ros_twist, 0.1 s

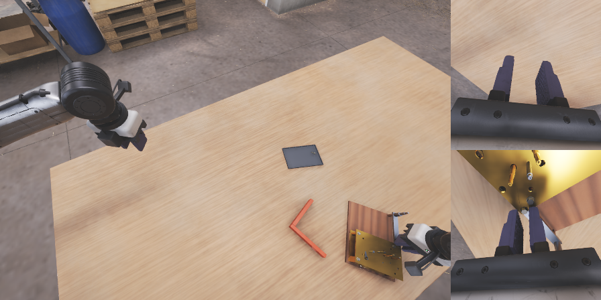R 244 -551 58, 3 -3 -100, 70 71 0, 12. L 451 251 275, 0 1 -100, -12 -99 -1, 32. Base. Head 2 62. Camera 224 2 673, 47 2 -88, 3 -100 0

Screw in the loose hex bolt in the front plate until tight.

right_twist: {linear: {x: 0.004, y: 0.009, z: 0.009}, angular: {x: 0.00, y: 0.00, z: 0.09}}
right_gripper: {position: 0.009}
left_twist: {linear: {x: 0.000, y: 0.000, z: 0.000}, angular: {x: 0.00, y: 0.00, z: 0.00}}
left_gripper: {position: 0.032}
cmd_vel: {linear: {x: 0.000, y: 0.000}, angular: {z: 0.00}}
head: {pan: 0.00, tilt: 0.00}
